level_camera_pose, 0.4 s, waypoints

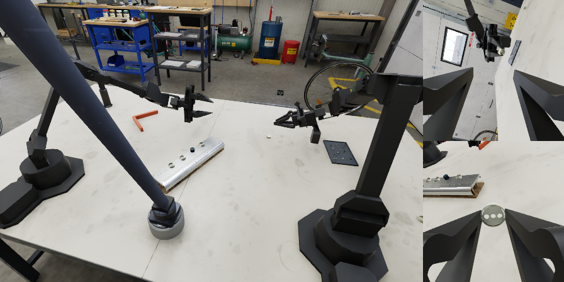R 262 451 715, -88 43 20, 33 25 91, 22. L -1 411 765, 96 1 -27, -8 96 -25, 40. Camera 571, 0 60 80, 100 -1 0
R565613429412543520533525591022 L500603441596501473492596475040

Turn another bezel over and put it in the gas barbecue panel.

R528606434403512522525525594021 L500603441596501473492596475039
